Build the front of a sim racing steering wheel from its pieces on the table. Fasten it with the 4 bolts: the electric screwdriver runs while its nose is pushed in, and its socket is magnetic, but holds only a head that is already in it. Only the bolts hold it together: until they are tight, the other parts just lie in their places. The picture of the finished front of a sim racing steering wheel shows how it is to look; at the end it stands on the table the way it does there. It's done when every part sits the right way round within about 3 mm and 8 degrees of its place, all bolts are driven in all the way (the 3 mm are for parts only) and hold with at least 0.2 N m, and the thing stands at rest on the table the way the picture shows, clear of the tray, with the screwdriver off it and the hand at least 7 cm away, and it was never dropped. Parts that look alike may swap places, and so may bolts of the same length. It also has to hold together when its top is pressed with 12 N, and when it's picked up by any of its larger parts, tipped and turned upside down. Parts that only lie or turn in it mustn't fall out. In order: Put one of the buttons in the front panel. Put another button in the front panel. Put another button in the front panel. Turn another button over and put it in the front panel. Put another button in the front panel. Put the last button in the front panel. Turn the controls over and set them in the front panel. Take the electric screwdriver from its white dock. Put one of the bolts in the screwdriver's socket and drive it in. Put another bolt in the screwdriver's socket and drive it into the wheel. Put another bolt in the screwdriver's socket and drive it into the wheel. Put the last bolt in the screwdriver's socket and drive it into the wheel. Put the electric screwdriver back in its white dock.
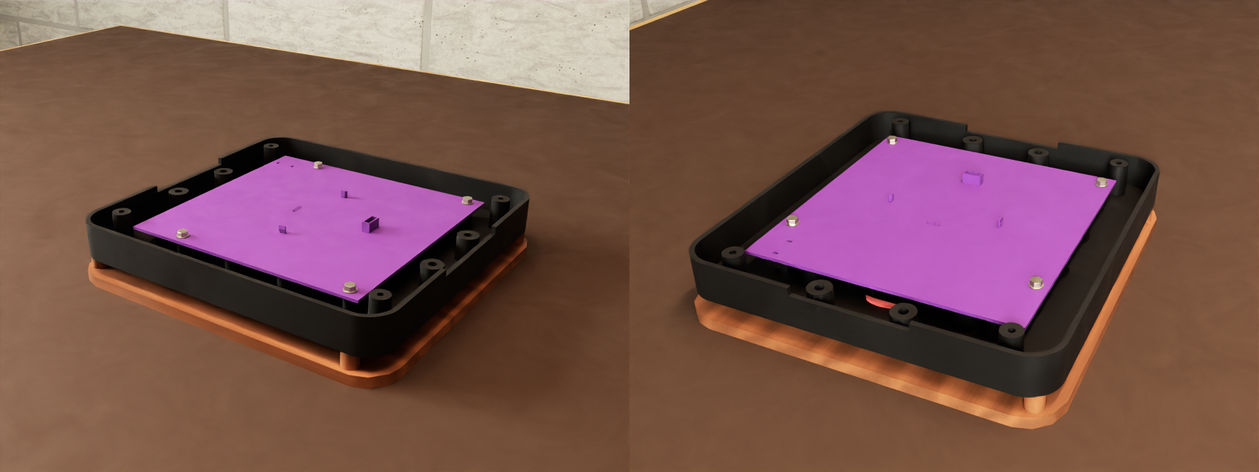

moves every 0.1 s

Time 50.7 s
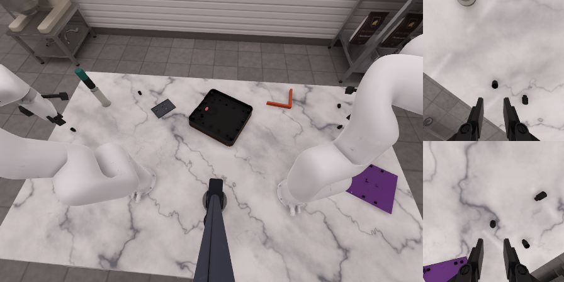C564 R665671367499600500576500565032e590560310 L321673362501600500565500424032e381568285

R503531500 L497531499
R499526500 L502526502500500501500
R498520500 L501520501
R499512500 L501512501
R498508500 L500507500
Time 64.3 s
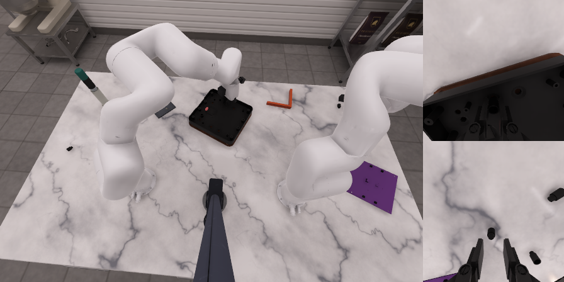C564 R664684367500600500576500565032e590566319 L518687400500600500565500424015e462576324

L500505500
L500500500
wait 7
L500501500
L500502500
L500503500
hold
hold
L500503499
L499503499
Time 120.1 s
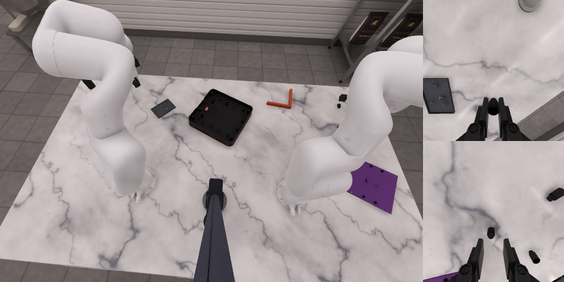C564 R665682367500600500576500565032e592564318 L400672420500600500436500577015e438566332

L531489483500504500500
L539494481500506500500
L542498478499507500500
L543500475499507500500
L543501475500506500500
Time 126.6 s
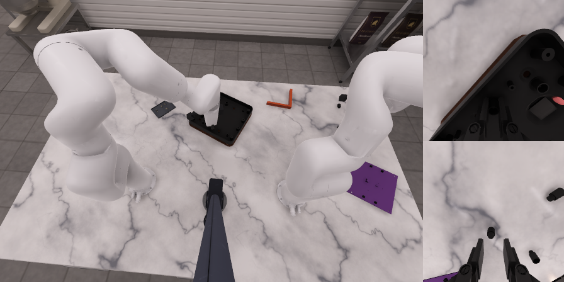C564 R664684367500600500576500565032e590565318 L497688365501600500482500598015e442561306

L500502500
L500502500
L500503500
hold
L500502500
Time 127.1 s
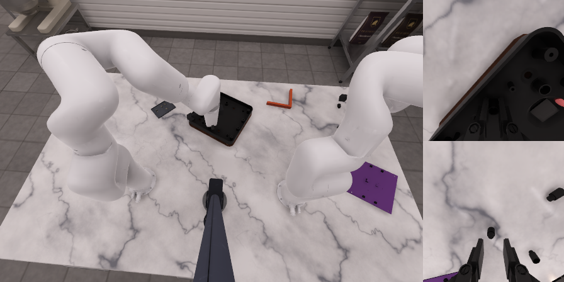C564 R664684367500600500576500565032e590565318 L497689366501600500482500598015e443561306

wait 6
L501501499
L500501499
L499501499
L499501499500500500500
L499502499
L498502500
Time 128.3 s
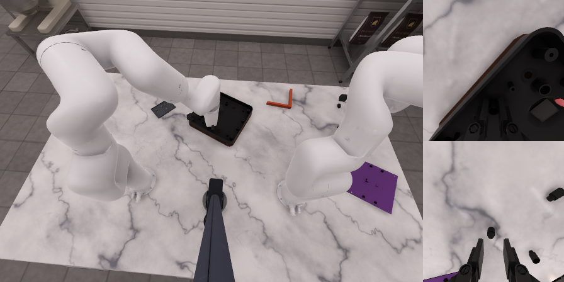C564 R664684367500600500576500565032e590565318 L497689366501600500482500598015e442561306

L498502501
L499502501
hold
L499502502
L500502502
L501502502
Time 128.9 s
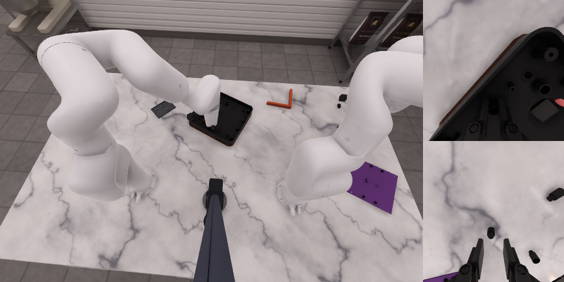C564 R664684367500600500576500565032e590565318 L497689366500600499482501598015e443561307

hold
L501501501
L502500500
hold
hold
L502500498
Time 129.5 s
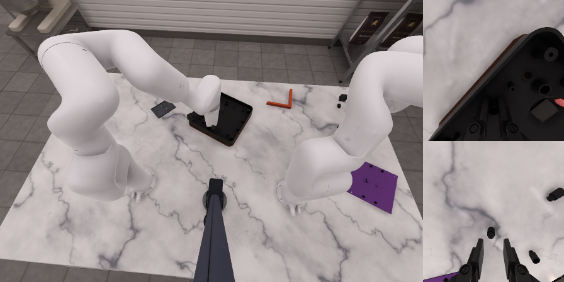C564 R664684367500600500576500565032e590565318 L497689366500600500481500598015e443561306

L501501498
hold
L500501497
hold
L499501497
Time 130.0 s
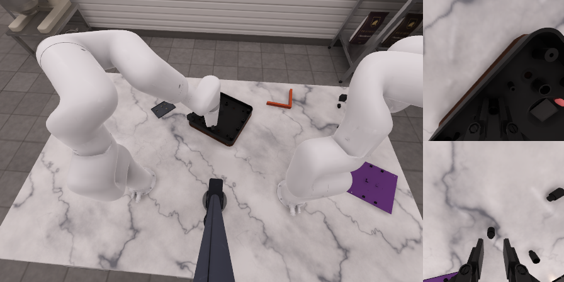C564 R664684367500600500576500565032e590565318 L497689365500600501481499598015e442561306

L498502497
L497502498
hold
L497503499
L496503500
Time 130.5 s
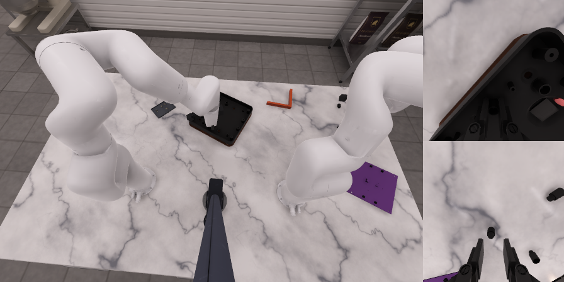C564 R664684367500600500576500565032e590565318 L497689365501600501482500598015e442561306

L495503500
L496503501
L496503502
L496503503
L497503503
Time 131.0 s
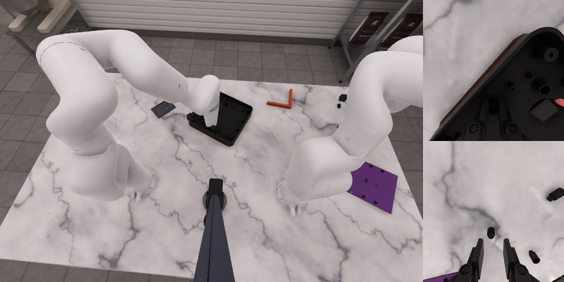C564 R664684367500600500576500565032e590565318 L497689366501600500482501598015e442561307

L497503502
L498503501
L498502501
L499502500
hold
L500501499
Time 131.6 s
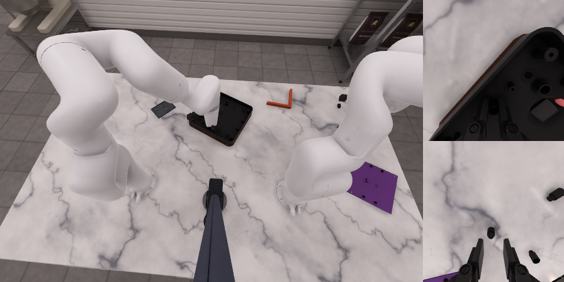C564 R664684367500600500576500565032e590565318 L497689365501600500482500598015e442561306

hold
L500502499
hold
L501502500
L502502500
L502501499
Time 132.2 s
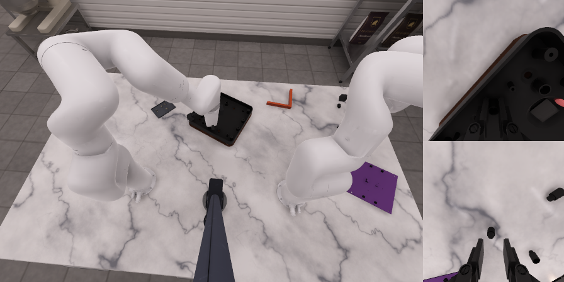C564 R664684367500600500576500565032e590565318 L497689365500600500481500598015e443561306

L503501499
L505501499
hold
L500500500500500500500
hold
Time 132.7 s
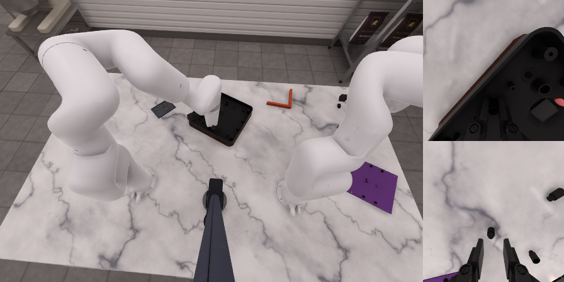C564 R664684367500600500576500565032e590565318 L497689365499600500481500598015e443561306

hold
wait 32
L500500500500500500514
R499501500 L500500500500500500504
R499503500
R498505499 L500498500
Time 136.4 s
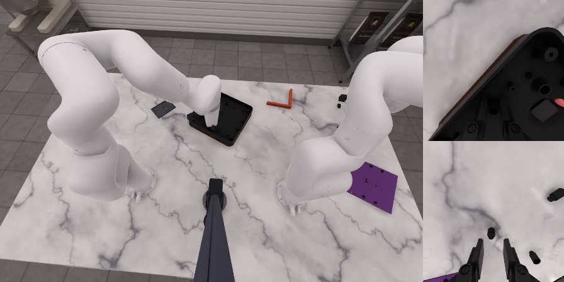C564 R664684367500600500576500565032e590566319 L497689365500600500481500598019e443561306

R498507499 L500495500
R498508499 L500488501
R497509499 L499481501500501500513
R498508499 L497474505500503500500
R499507500 L492473508500505500500
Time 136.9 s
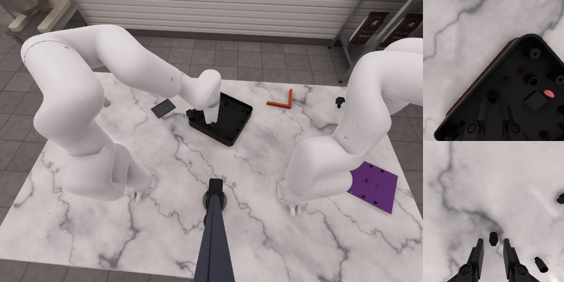C564 R663688367500600500576500565032e591567320 L496681366500600500483500599020e436559306

R500505500 L485474514500509500500
R500504500 L479477517500513500500
L473480521499516500500
R500500500500500500468 L470481525499517500500
L470482527500518501500
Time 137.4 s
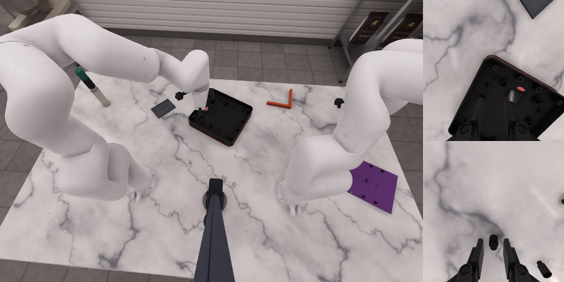C564 R663690367500600500576500565032e591567322 L484669376500600500507500600032e423557306

L472482526500519501500
R500500500 L471483526500519500500
L471484525500518500500
L470483526500518500500
L471483526500518500500
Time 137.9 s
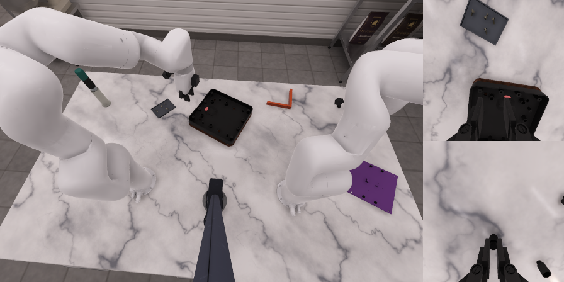C564 R663690367500600500576500565010e591567322 L469660389500600500540500591032e418557306

L470483527500518500500
L472483525500518501500
L475486522500516501500
L480488519500513500500
L485491514500510500500
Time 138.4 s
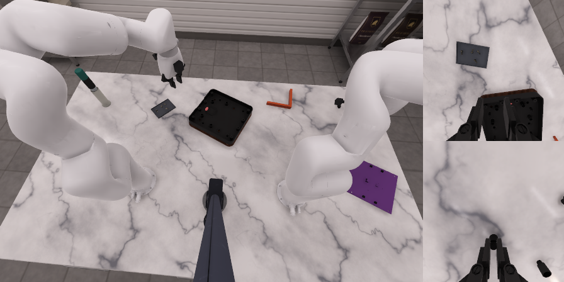C564 R663690367500600500576500565010e591567321 L455652402500600500566500575032e419557307

L491494509500506500500
L497498504
hold
hold
hold
hold
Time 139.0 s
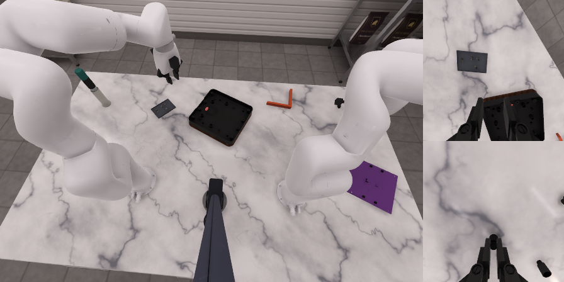C564 R663690367500600500576500565010e591567322 L453650404500600500570500572032e420557308

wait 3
R500498500
R500495500
R500488500
R500480500
R498473501500500501500 L501500499500501499500
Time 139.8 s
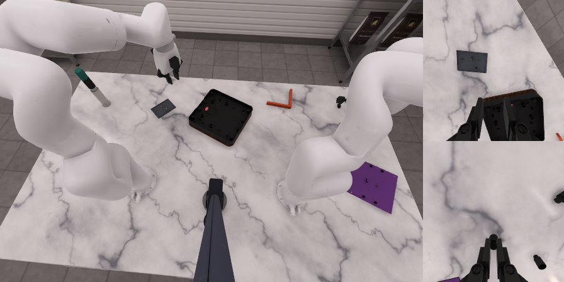C564 R663686367500600500576500565010e590565318 L453650404500600500570500572032e420557307

R494471501500500502500 L502500498500501498500
R487472502500500504500 L504500497500502495500
R478475502500500507500 L507500497500503491500e488500499
R467480503500500510500 L509501495499504488500
R456486504501500513500 L512501493499505485500
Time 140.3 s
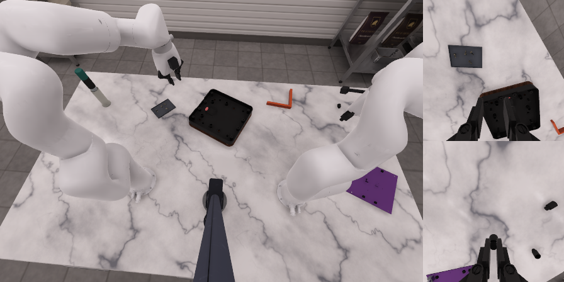C564 R654671368491600501576506565010e591560304 L456651403512599499572492569032e416557307

R450492505501500515500 L514500493500505484500
R448492506501500516500 L513500492500505483500
R450493505501500516500 L514500491501505483500e477503498
R448493504501500517500 L513500492501505482500
R448493504502500517500 L513500492501505482500
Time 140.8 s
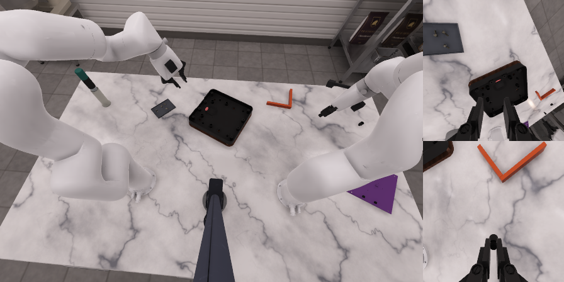C564 R630668370467594503572524565010e592558295 L463651399538592497573472562032e406559306

R449492504502500516500 L514499492501505483500
R447492505501500516500 L513500492502505483500
R447491506501500517500 L514499492502505482500e470510505
R448492506501500517500 L514500491502504482500
R450492506502500517500 L513500492503504482500
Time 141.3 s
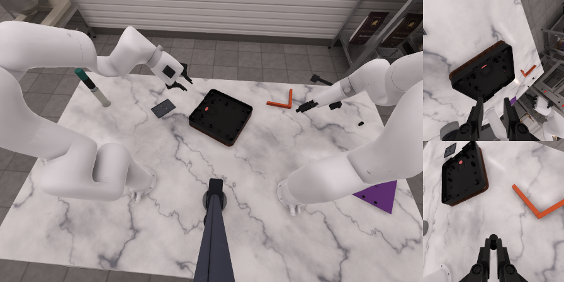C564 R600663373439579505562544566010e592557292 L470650394567574495564446554032e393563308

R450493506502500516500 L513500492503504482500
R449494505502500516500 L513499493503503482500
R447494505501500516500 L514499492503503483500
R448492506501501516500 L513499492503503483500
R450492505502501516500 L512499492503502483500
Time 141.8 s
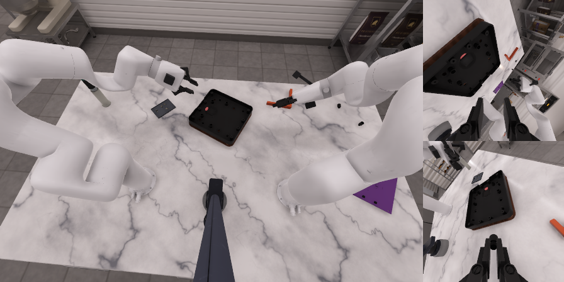C564 R573657376419558506547558567010e591556294 L479648390587550493547425546032e377572314

R452493505502501516500 L512499492504502482500
R449493504501500516500 L513498491504502482500
R448492504501500516500 L512498492504501482500
R448491504502501516500 L513499491504501483500
R448491504502501517500e483504517 L513499492504501483500
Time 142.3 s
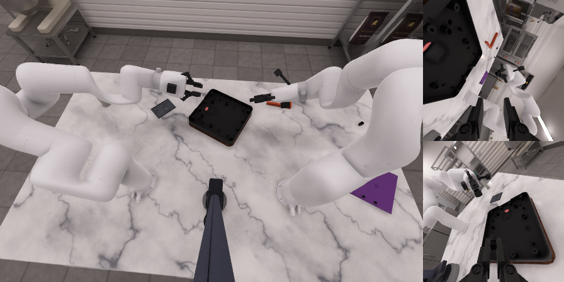C564 R548655378407536507531566568010e585559300 L483649386597523492524411540032e361592321

R451491504501501516500 L514498493504500485500
R449491504501500516500 L516499494503500487500
R455492505502501515500 L519499495502500491500
R459495504501501513500 L520500497501500495500
R471496505501502510500 L520500498
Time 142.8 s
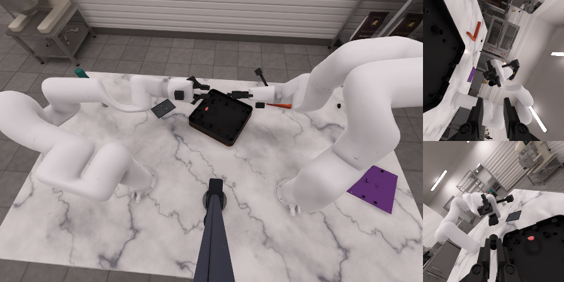C564 R523650380401509508512570570010e576562310 L492649383600501492504406535032e357610329

R481498503501501507500 L517500499500499499500
R489500501 L514499498
R495500500 L510499498500500500500
L505499500
hold
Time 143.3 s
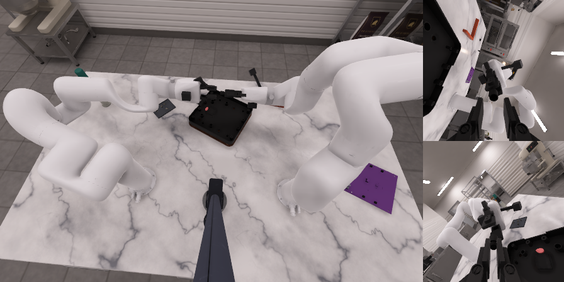C564 R515649381400501509507571571010e573563312 L500649382600500492503406534033e359614335

hold
hold
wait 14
L502500500
L506500500
L509500499
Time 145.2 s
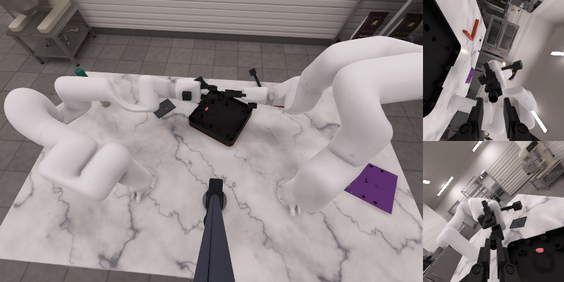C564 R515649381400501509507571571010e573563312 L501649382600500492503406534032e359614336

L510500500
L510500501
L510500500
L508500499
hold
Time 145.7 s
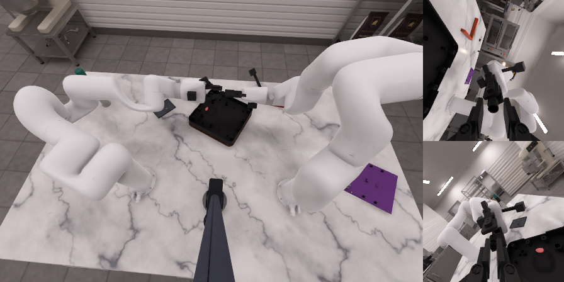C564 R515649381400501509507571571010e573563312 L506649382600500492503406534032e361617340

hold
hold
L500500500500500500468
hold
hold
hold
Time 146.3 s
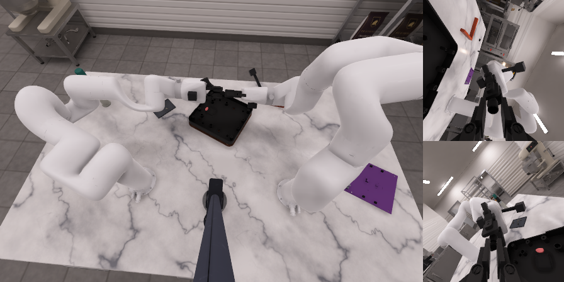C564 R515649381400501509507571571010e573563312 L506649382600500492503406534020e362617340

hold
hold
hold
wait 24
R500500500500500500520
hold
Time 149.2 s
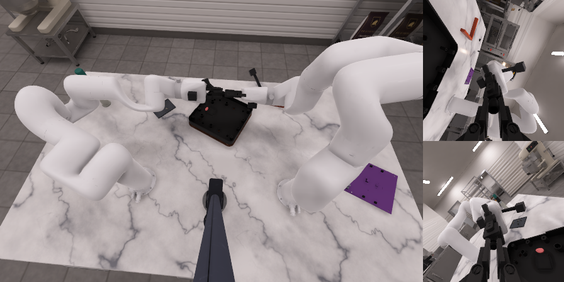C564 R515649381400501509507571571010e573563312 L506649382600500492503406534016e362617340

hold
hold
hold
hold
R502500500
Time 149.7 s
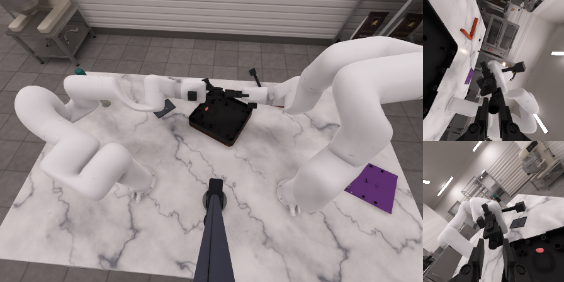C564 R515649381400501509507571571030e573563312 L506649382600500492503406534016e362617340

R504500500
R510500500
R517500498
R526501497
R533501496499500500500
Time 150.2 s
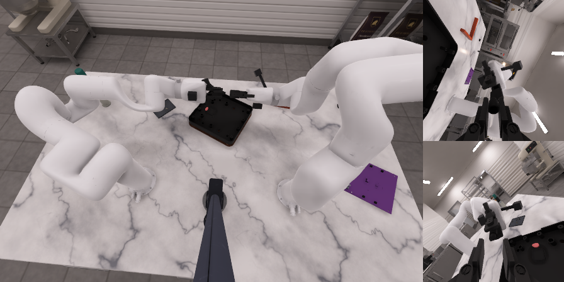C564 R522649380400501509507570571030e575563312 L506649382600500492503406534016e361617340

R540500494498500498505
R545500491496499495500
R547500487493499492500 L499500500
R550500483491500489500
R549500479490501486497 L497500500
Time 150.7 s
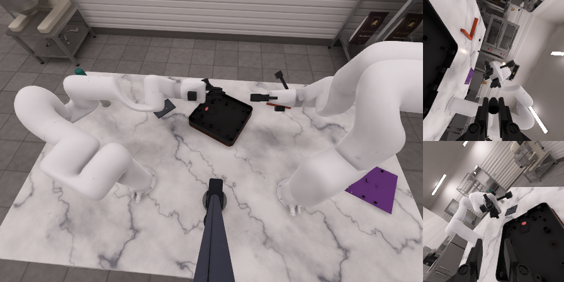C564 R545649374401512509515576564035e584560305 L506649382600500492503406534016e361617340

R547501477489502485500 L496501498500500502500
R547501476488502485500 L495503496500500506500
R548502477488502485500e523498453 L495504493501500509500
R549501478489503484500 L494505492502500513500
R549501478489503484500 L495506489502500516500
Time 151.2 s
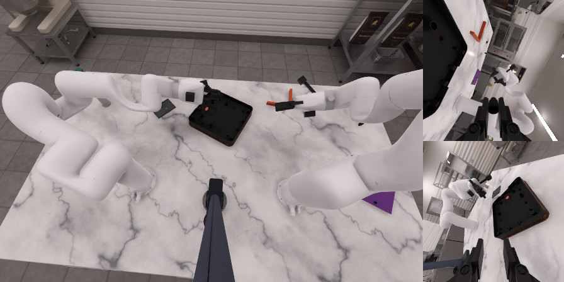C564 R570650362408538509538580546032e596558281 L503651380599512493514407533016e362607336

R548502481489504484500 L496507487501500518500
R547502488490504485500 L495508487501500518500
R547503496490505485500 L495508488501500519500
R547506506490505485500 L496508487502501519500
R547509515490506485500 L497508487502501518500
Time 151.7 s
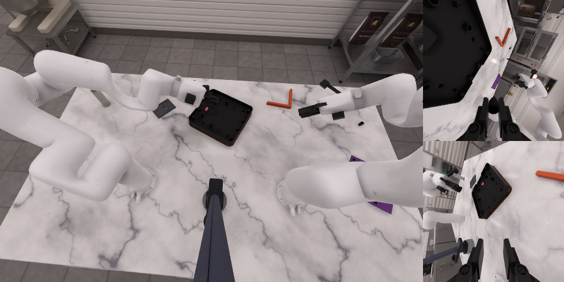C564 R596650357422562508562574527032e598556274 L502653373589544493544416531016e374580326

R547511522491506484500 L496509488502500518500
R546513525491507484500 L497509487501500519500
R546514527492507485500 L498509489501500519500
R546513525493508485500 L501510491501500518500
R548511525493508484500 L503512492502500518500
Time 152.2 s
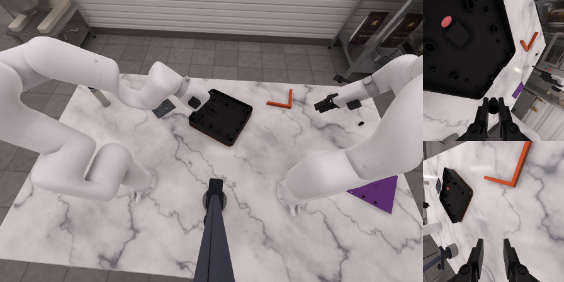C564 R619658370442581505582557508032e592558296 L500659367570571495569434529016e393563312

R548509524493509484500 L505512492502501519500
R546510524494509485500 L505512493501500519500
R546511524495509485500 L505512493501500518500
R544512525495509485500 L505511493502500518500
R545512526496510484500 L506511493502500519500
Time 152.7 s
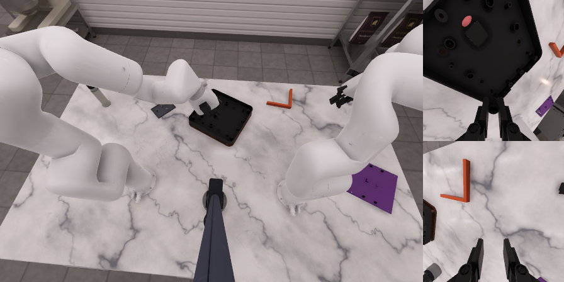C564 R644663382467594503594533488032e591564315 L502666363542591497587460528016e412557304

R546511525497510484500 L507511494501500519500
R546511523497510485500e499521533 L506511495501500518500
R545513523498510485500 L507510495502500518500
R539518520498508487500 L506513495502500516500
R531521515499506490500 L506517496501500513500
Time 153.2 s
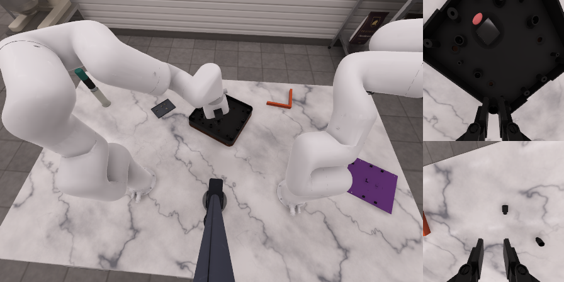C564 R667670394493600501595507470032e591575332 L506672360511599500596489527016e428557304

R521527510500504493500 L504522497501500510500
R510530506500502496500 L504523497501501507500
R504528502500501498500 L501523499
R500522501 L500519500
R500515499501501499500 L499513500
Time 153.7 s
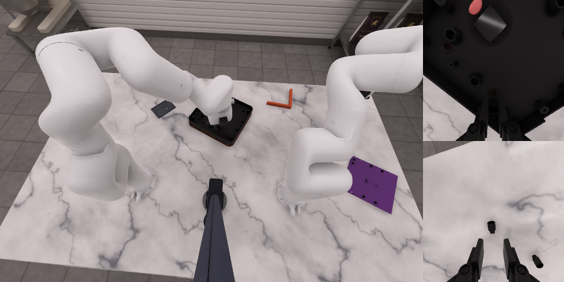C564 R673684397499600500594501466032e594583339 L507683359500600500596500527016e441560305

R499510499 L499508500
R499505500 L500503500
hold
hold
R500500500 L500500500
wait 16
L500501501
